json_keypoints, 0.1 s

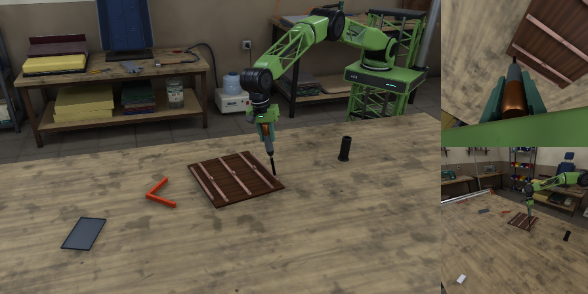R 1135 27 196, -11 20 -97, 35 -91 -23, 30. Base. Camera 2155 711 874, -64 -58 -50, -67 74 -1
{"arm": {"points": [1147.9, 2.8, 312.5, 1126.7, 49.8, 201.4, 1143.9, 4.4, 190.0]}, "base": [0.0, 0.0, 0.000]}

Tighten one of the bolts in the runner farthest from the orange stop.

{"arm": {"points": [1147.5, 40.6, 320.4, 1135.2, 69.1, 202.7, 1149.3, 32.1, 199.1]}, "base": [0.1, 0.0, 0.000]}
